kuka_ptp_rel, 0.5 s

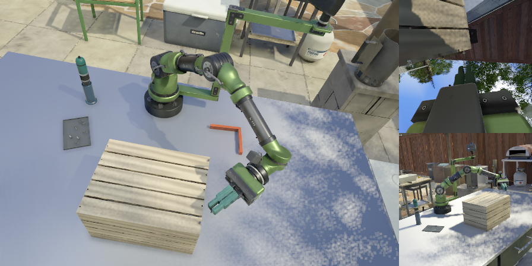R joints -47 53 -5 61 -106 100 -98, 546 245 236, 69 -69 -21, 71 71 0, 6. Camera 820 168 840, -64 1 -77, -13 98 12

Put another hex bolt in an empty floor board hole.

PTP_REL {A1 -0.01, A2 -0.24, A3 0.00, A4 1.11, A5 -0.16, A6 -0.26, A7 0.96}
GRIP(0.0)
